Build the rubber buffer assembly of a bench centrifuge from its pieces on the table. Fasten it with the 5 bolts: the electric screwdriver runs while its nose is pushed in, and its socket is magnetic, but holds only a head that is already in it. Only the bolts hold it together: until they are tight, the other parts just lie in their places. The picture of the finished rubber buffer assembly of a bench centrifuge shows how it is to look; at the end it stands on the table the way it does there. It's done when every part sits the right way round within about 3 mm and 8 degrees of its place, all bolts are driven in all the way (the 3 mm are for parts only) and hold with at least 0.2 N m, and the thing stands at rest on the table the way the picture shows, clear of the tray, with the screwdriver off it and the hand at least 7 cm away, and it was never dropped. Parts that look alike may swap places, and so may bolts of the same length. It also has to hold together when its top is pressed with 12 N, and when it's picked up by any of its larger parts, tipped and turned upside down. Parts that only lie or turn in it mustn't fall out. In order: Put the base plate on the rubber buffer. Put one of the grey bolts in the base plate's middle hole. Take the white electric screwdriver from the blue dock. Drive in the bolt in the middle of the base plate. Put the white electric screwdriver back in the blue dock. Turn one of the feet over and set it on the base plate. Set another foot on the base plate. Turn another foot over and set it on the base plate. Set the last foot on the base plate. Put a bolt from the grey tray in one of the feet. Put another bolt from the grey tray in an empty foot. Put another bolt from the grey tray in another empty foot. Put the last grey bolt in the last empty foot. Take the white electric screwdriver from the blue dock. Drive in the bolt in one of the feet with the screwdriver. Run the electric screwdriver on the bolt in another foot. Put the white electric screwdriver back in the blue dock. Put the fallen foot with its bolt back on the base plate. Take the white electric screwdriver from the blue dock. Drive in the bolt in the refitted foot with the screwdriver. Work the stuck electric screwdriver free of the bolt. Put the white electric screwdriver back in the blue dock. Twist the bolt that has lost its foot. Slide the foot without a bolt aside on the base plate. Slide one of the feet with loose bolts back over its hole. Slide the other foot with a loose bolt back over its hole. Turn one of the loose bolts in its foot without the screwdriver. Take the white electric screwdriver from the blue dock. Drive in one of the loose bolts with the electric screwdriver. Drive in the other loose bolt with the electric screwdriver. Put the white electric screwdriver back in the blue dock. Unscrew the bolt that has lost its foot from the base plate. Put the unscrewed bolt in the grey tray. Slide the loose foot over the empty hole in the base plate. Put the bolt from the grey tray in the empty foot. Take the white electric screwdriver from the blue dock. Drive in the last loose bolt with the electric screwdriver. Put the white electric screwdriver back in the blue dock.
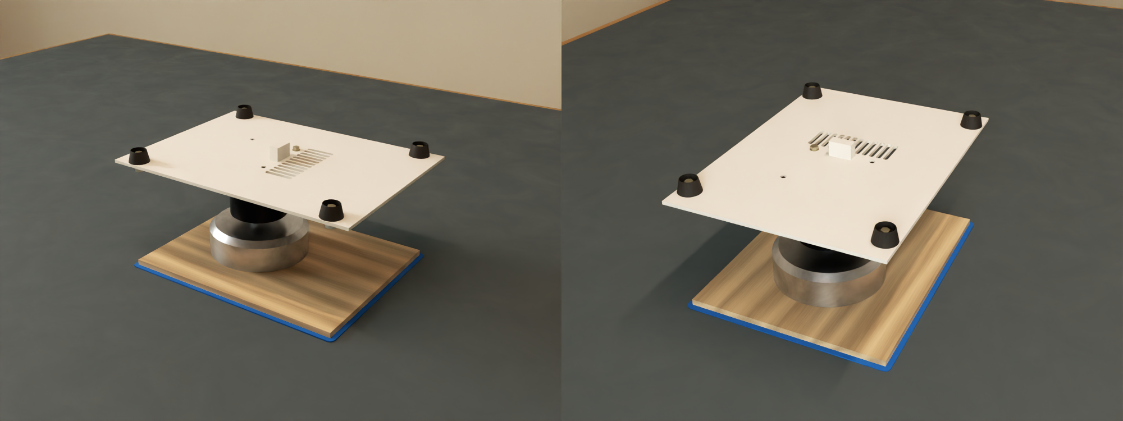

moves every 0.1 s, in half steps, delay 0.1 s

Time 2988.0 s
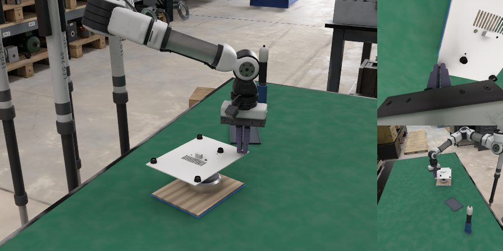C524 R531645530501600500402500522004e446557540

hold
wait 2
R503502500500498500500
hold
hold
R503502500500498497500
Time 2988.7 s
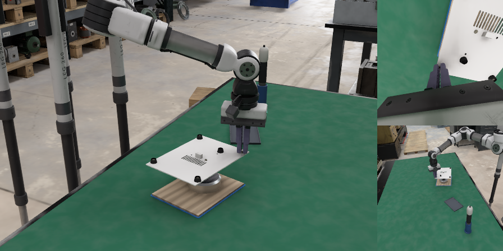C524 R531645530500600500402500521004e446557540

R502502501
hold
R503502502500498500500
R502502501
hold
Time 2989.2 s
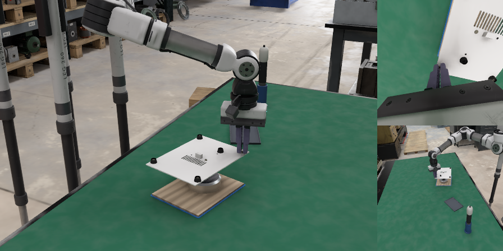C524 R531645530501600500402501520004e446557540

hold
hold
R503502500
R503502500500498500500
hold
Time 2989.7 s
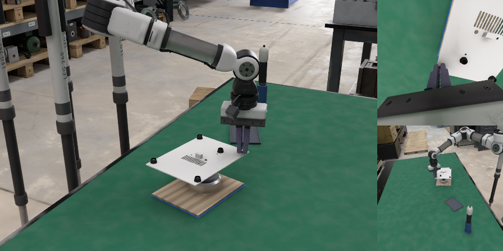C524 R531645530500600500402500520004e446557540

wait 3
R502502501
hold
R502502501500498500500
hold
hold
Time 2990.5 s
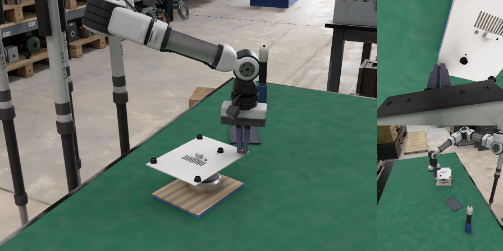C524 R531645530500600500402500519004e446557540

R502502501500498497500
hold
R502500501500498500500
hold
R502500501500498500500
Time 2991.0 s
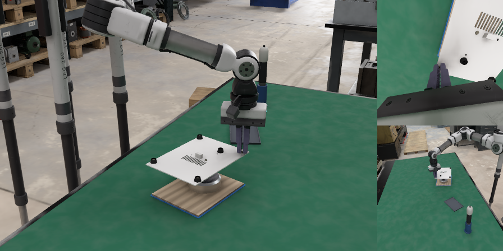C524 R531645530500600500402500518004e446557540

hold
R503498502
hold
hold
hold
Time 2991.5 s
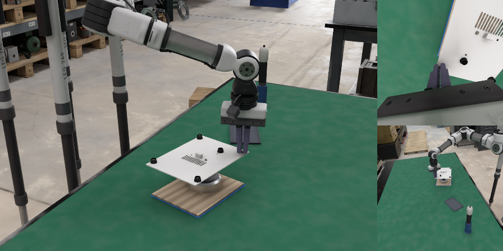C524 R531645530501600500402501518004e446557540

hold
hold
hold
hold
R503500500
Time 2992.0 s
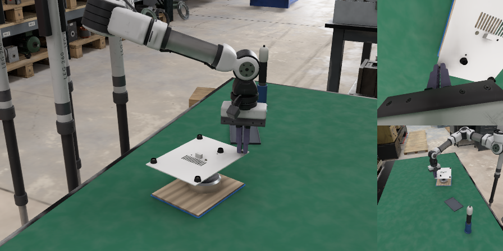C524 R531645530501600500402501518004e446557540

hold
R502500501
R502502501500498500500
hold
R503502500
